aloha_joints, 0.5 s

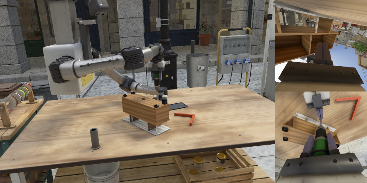R joints 98 9 -93 88 99 -88 -2, 506 53 273, 0 0 -100, 99 -16 0, 33. L joints 36 30 -49 82 124 -65 94, 508 65 83, -16 -97 -18, 99 -16 0, 2. Torso joints 300. Base. Camera 564 -1317 629, -13 94 -30, 99 11 -6
[0.637, 0.521, -0.849, 1.422, 2.166, -1.132, 1.645, 0.02, 1.717, 0.152, -1.630, 1.530, 1.723, -1.540, -0.042, 0.35, 0.300, 0.000, 0.000, 0.000]

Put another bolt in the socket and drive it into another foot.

[0.632, 0.514, -0.849, 1.404, 2.167, -1.139, 1.628, 0.00, 1.689, 0.152, -1.614, 1.531, 1.693, -1.549, -0.385, 0.01, 0.308, 0.000, 0.000, 0.000]
